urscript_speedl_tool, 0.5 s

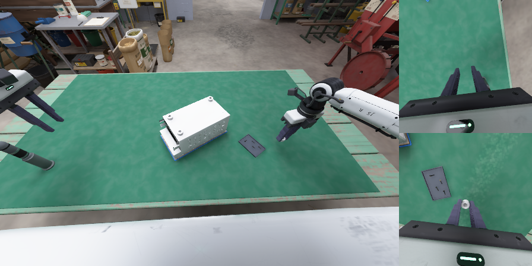R 384 510 343, 0 100 0, 96 0 27, 24. L -525 367 307, 1 100 0, -13 0 -99, 36. Base. Camera 588, 0 81 59, 100 0 0

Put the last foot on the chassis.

speedl(in_tool([0.115, -0.150, -0.088, 0.01, -0.01, -0.60]), a=5) # right
rq_move(254) # right
speedl(in_tool([-0.189, 0.109, -0.027, 0.01, 0.01, 0.39]), a=5) # left
rq_move(159) # left
set_base([0.000, 0.000, 0.000])
